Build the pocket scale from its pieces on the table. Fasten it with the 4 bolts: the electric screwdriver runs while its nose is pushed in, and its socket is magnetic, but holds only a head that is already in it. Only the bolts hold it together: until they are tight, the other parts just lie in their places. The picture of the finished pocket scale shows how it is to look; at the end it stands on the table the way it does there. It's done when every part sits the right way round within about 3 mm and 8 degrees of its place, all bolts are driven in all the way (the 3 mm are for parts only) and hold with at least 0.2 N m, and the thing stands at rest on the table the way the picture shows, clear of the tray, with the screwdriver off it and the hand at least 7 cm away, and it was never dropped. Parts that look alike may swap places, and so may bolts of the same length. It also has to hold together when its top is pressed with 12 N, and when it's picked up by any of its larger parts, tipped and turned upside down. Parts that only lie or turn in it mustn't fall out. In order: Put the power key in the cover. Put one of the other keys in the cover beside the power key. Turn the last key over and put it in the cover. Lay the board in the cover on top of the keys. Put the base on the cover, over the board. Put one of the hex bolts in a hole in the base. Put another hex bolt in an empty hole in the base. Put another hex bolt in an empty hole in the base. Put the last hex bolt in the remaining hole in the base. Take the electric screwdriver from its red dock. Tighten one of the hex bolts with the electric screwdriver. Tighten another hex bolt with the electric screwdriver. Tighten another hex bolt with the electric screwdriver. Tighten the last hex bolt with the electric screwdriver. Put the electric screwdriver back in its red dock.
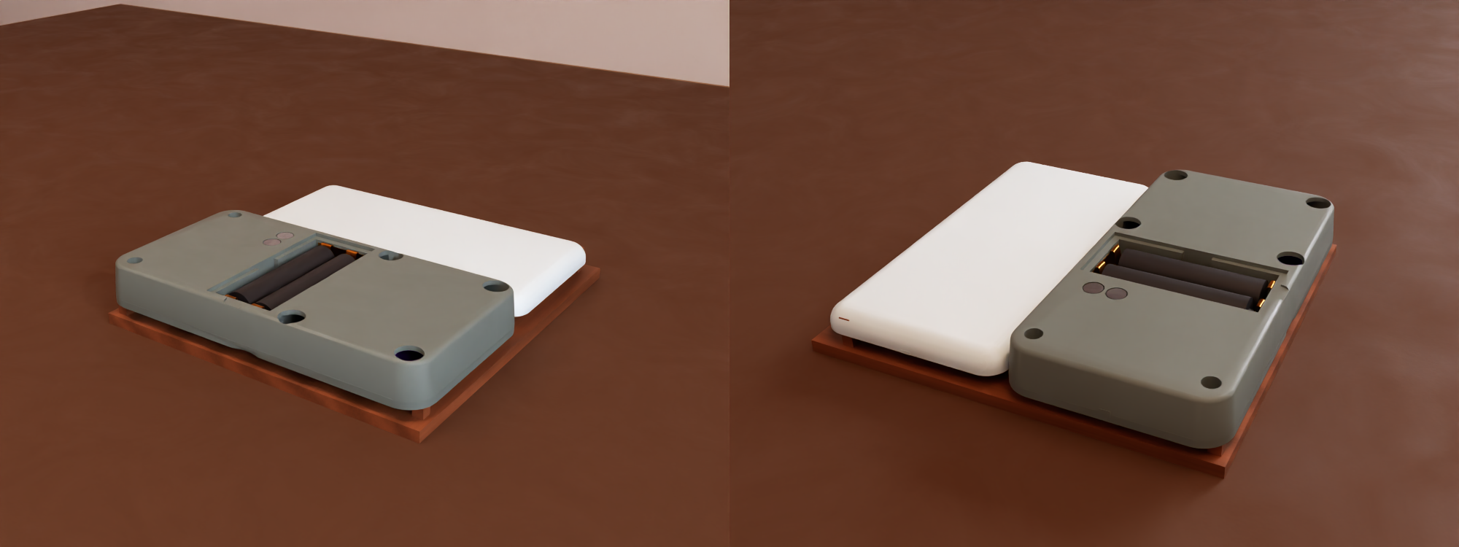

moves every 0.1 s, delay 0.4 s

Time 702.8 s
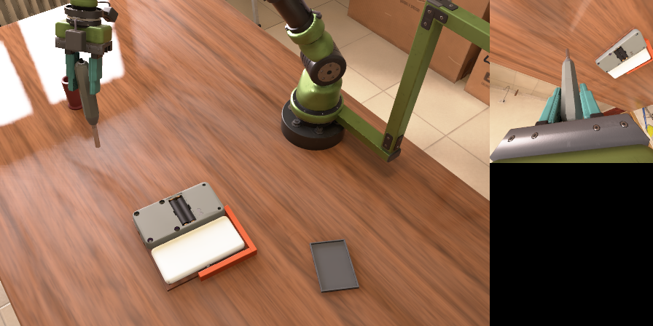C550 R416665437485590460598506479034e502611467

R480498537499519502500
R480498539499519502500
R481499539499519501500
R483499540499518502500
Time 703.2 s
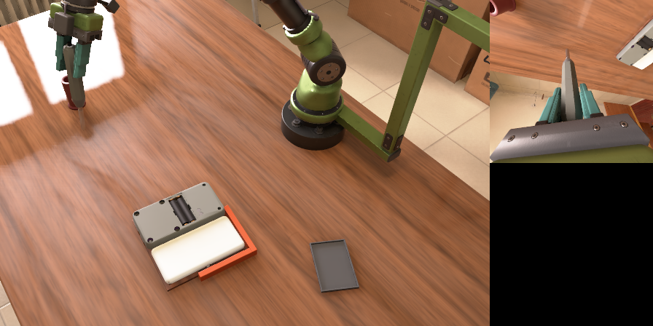C550 R405665453472589464586507450034e499613470

R485497541499518502500
R486498542500519502500
R487498541500518502500
R489499537500516502500
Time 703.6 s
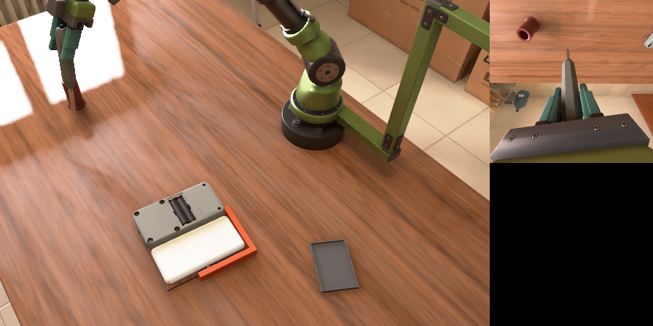C550 R397665468462588472571508430034e496615472

R491498532500514502500
R494498523500510502500
R497499515500506501500
R499500507500503500500
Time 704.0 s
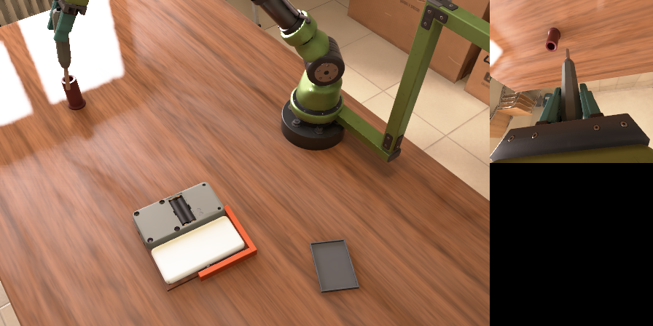C550 R390664487453587484547509412034e492618476

hold
hold
hold
hold
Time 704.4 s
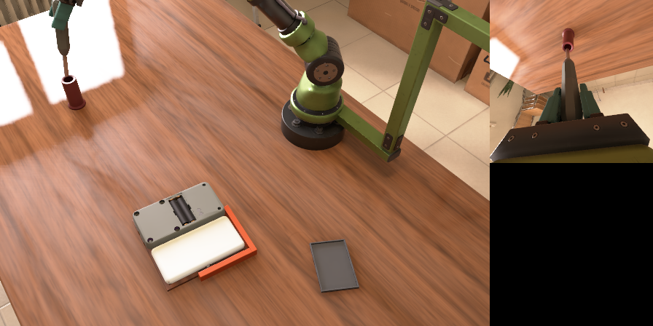C550 R388664496449586490535510407034e491619477

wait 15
R500500500
R499502500500500499500
R496506499500500497500
R494509499499501495500
R493511500499501494500
R493511501499501494500
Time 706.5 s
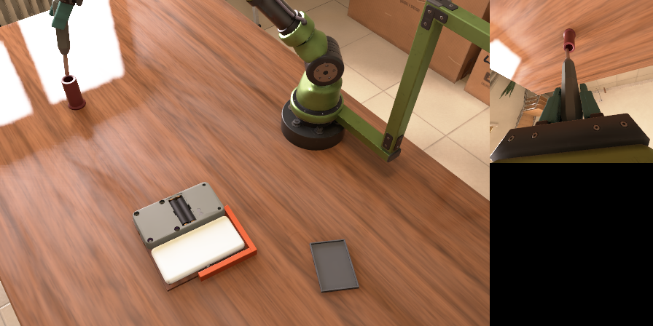C550 R388665496450586490534509407034e491619477

R492513501499500494500
R492516500499500495500
R492521500499501495500
R493523499499501495500
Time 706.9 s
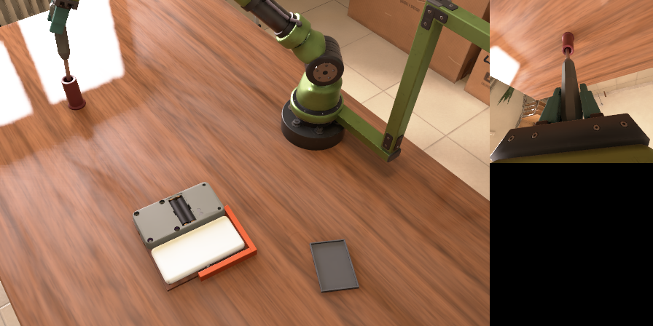C550 R385669496456589490534506406034e484627479

R495523501500500496500
R496520501500500497500
R497515500
R498510500
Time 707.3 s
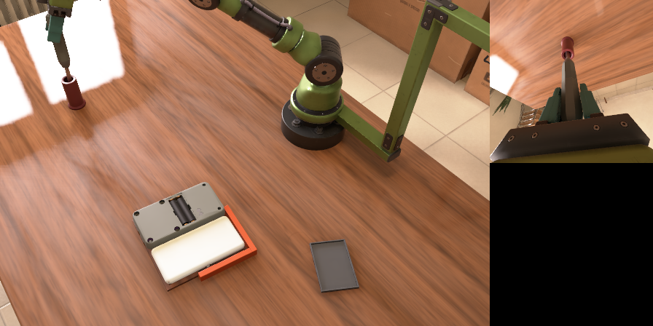C550 R382677496464593489534501406034e476638482

R500506500
R501505500
R500503500
R500502500
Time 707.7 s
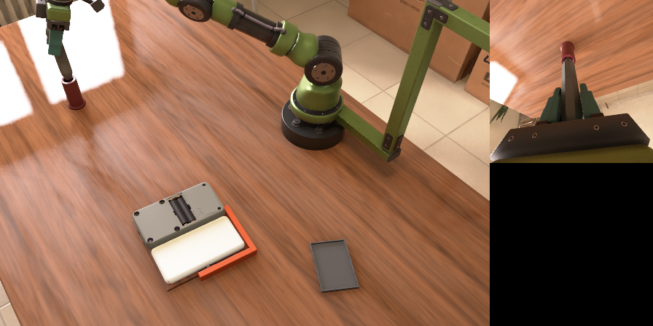C550 R380685496468594489533500406034e474642483

R501501501500500499500
R501500501
hold
hold
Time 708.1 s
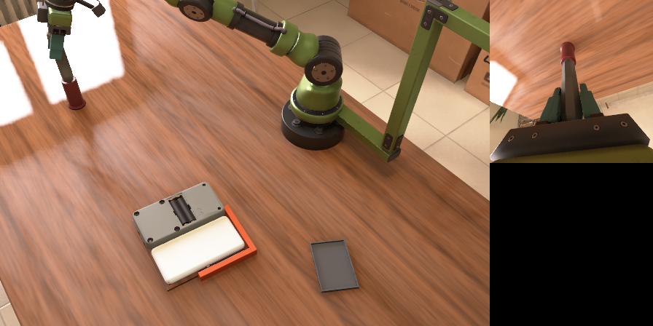C550 R380687496467594489533500406034e474641483

hold
R501501500500500500515
hold
hold
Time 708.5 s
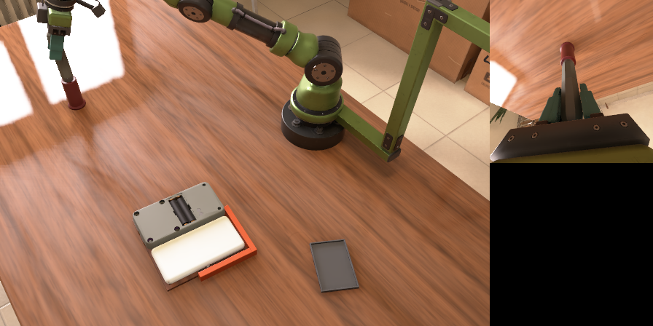C550 R380688496467594488534500406034e474642483

hold
hold
R500500500
R500499500
R501496501
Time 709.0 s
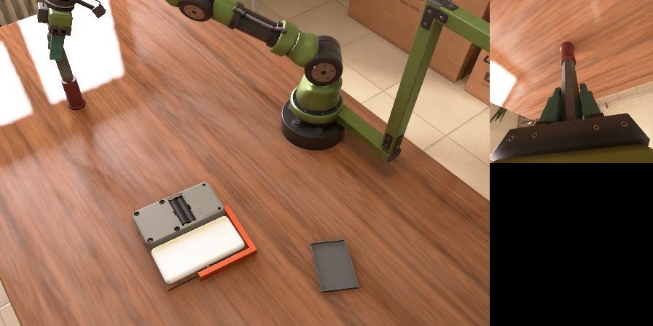C550 R380688496467594488533500406037e474641483

R503491502
R506484503
R508479503
R509475503
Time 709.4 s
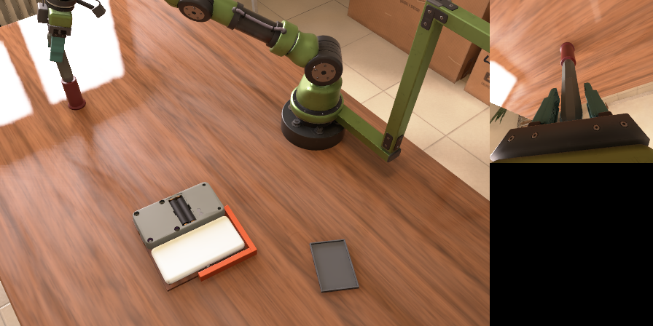C550 R380687496468594488534500406049e474642483

R509475503
R509476503
R508479502
R506484502
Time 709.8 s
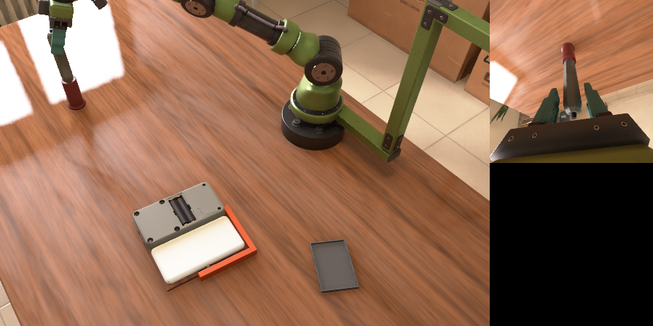C550 R383680497467594488534500406049e477637483

R504491501
R502496500
hold
hold
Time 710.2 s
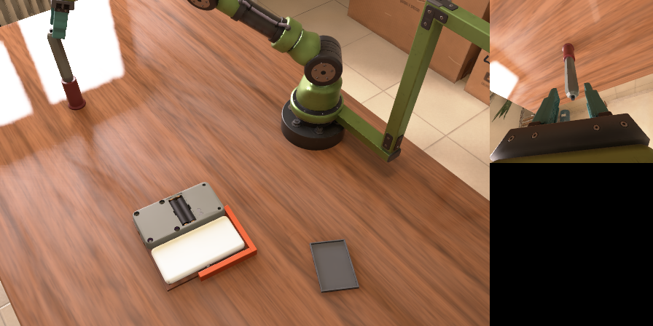C550 R387670499467594488533500406049e479634484

hold
hold
hold
hold
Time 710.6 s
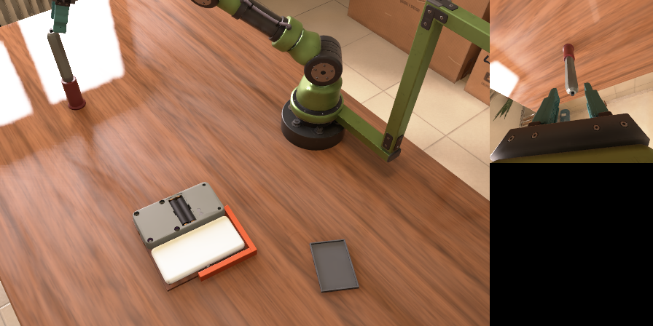C550 R387669499467594488533500406049e479634484

hold
hold
hold
hold
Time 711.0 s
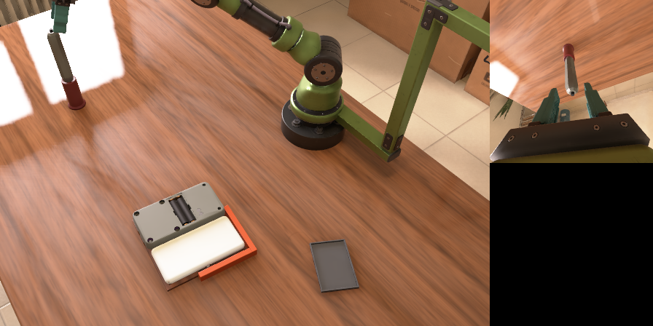C550 R387669499467594488534500406049e479634484

hold
hold
hold
hold
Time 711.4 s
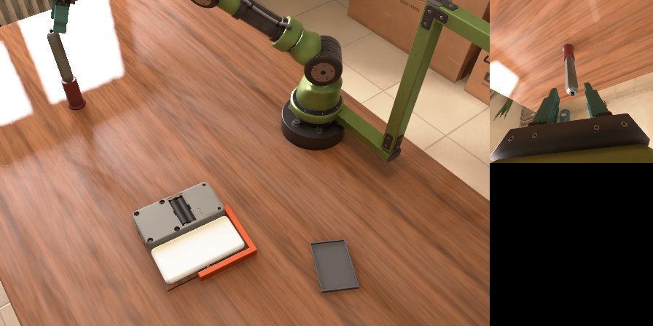C550 R387669499467594488534500406049e479634484

done
